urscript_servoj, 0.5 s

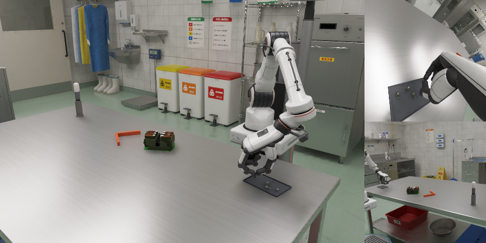R joints -39 30 92 -64 83 85, 591 260 38, -6 -6 -100, 60 -80 1, 0, tips 25 55 154, 26 78 157, 9 62 101, -14 58 90, -30 56 82. Torso joints 367. Base. Camera 1534 720 598, -72 -62 -33, -65 76 -1
servoj([-0.6859, 0.5244, 1.6045, -1.1181, 1.4500, 1.4837])
rq_move(255)
set_thumb([0.025, 0.055, 0.154])
set_index([0.026, 0.078, 0.157])
set_middle([0.009, 0.062, 0.101])
set_ring([-0.014, 0.058, 0.090])
set_little([-0.030, 0.056, 0.082])
set_torso([0.367])
set_base([0.000, 0.000, 0.0000])

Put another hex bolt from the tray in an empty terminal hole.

servoj([-0.6238, 0.4406, 1.6473, -1.1197, 1.4893, 1.4744])
set_thumb([0.025, 0.056, 0.154])
set_index([0.026, 0.077, 0.156])
set_little([-0.030, 0.056, 0.081])
set_base([0.000, 0.000, -0.0002])
